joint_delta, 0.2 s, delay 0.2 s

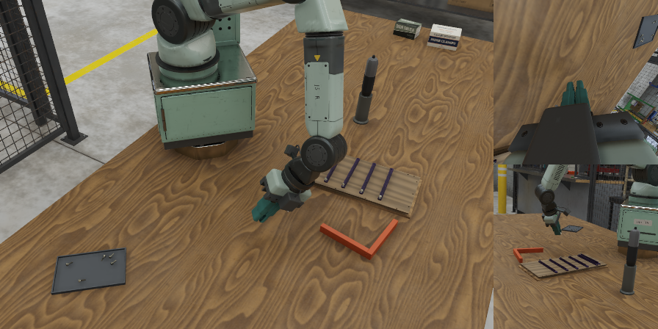R joints -39 59 -17 103 -12 44 38, 390 59 66, -16 -52 -84, 3 -85 52, 6. Camera 1068 -148 809, -74 19 -65, 24 97 1

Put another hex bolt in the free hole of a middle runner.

R452472582520431484371494
